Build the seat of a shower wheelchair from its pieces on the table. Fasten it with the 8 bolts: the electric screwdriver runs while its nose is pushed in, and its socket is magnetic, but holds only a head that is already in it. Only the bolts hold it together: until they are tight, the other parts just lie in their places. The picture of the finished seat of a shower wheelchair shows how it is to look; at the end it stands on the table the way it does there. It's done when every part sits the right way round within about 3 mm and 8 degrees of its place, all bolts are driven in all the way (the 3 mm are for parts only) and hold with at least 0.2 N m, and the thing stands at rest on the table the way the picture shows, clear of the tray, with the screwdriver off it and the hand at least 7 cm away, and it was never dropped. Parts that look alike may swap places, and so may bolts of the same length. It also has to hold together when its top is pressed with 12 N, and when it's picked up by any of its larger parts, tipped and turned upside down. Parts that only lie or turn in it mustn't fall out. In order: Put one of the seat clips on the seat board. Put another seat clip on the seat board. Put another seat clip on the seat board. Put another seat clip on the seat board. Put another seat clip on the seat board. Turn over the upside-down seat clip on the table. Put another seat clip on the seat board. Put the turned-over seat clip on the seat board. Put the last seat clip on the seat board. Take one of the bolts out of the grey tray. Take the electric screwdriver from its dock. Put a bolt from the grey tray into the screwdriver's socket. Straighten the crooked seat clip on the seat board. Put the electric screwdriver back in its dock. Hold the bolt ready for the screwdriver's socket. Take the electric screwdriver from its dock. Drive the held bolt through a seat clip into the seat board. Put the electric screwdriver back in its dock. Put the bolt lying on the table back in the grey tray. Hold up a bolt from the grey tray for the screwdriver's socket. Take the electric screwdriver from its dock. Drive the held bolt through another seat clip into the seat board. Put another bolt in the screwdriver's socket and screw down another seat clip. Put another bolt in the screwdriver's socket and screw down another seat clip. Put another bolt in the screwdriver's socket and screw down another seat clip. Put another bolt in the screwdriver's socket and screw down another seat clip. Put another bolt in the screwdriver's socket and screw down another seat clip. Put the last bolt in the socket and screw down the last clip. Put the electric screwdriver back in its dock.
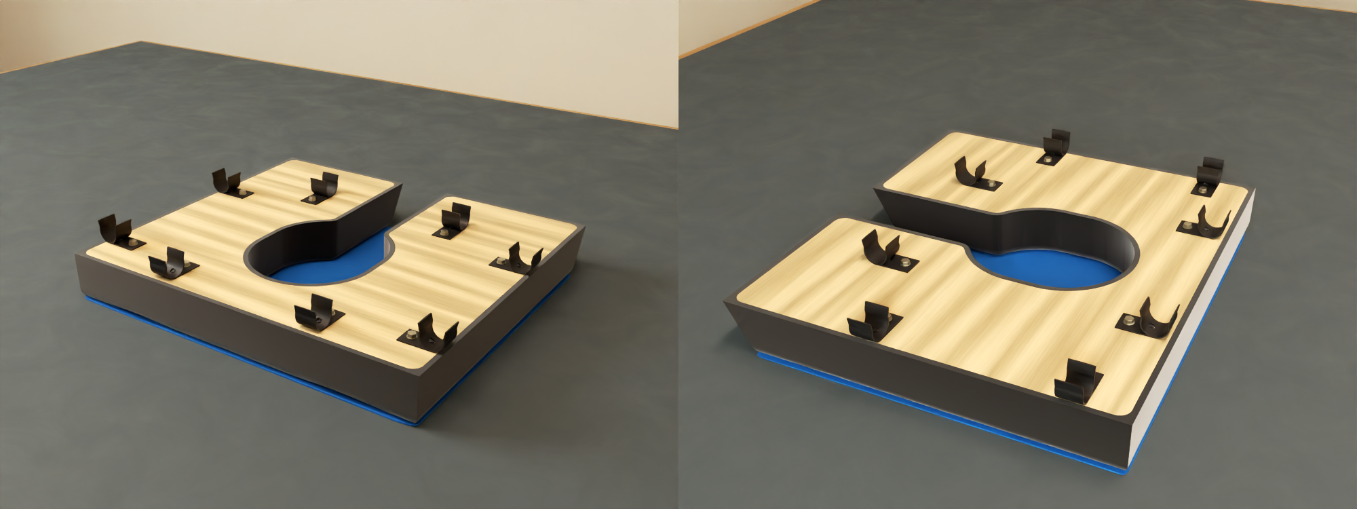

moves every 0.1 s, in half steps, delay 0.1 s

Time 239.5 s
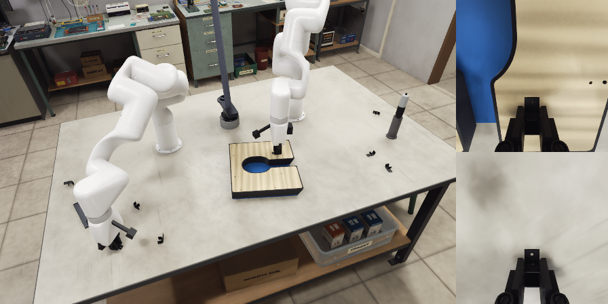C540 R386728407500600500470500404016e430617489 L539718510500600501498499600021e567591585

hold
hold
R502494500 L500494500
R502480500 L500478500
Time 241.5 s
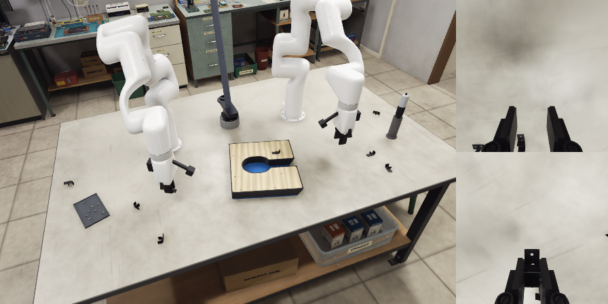C540 R437707457499600500486500401016e400592539 L613707511499600500481500598034e578591594

R575500575500494500500 L605514498500494498500
R579504575500494498500 L611520501500492498500
R579504575500492498500 L603528500498494500500
R577502575502492498500 L588540504498494500500
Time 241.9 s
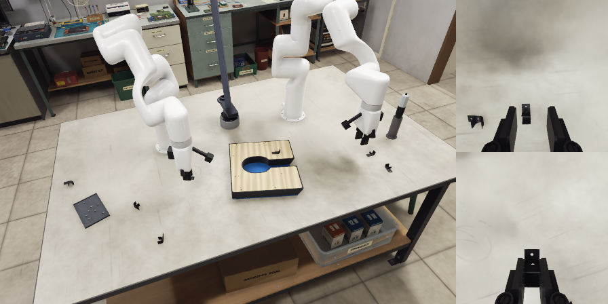C540 R450708470499600499490499400016e396593543 L632710511500600501477499597034e578593578

R574502577502494500500 L562546502498496498500
R572506578502494500500e499500494 L530540500
R574506579500492498500 L510530499
R576508579500492498500 L500516498500500500500
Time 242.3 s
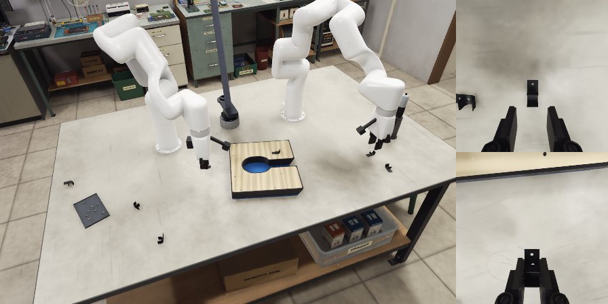C540 R468708488499600500496500400016e396593542 L644719511500600500475500597034e579597567

R575510575500494500500 L500504500
R574514577500494500500
R569518570500494498500
R566522565502494498500
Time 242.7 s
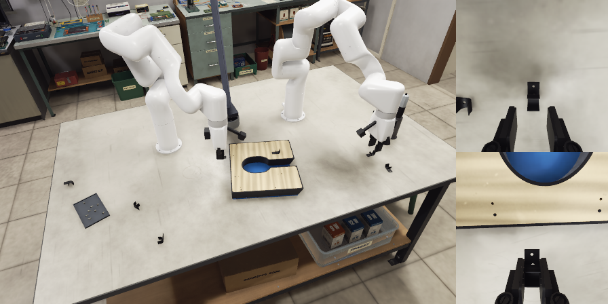C540 R481711501499600499500499400016e404591540 L644720511500600500474500597034e579597566

R550524547502496498500
R531526526500496498500
R509524505
R502514498
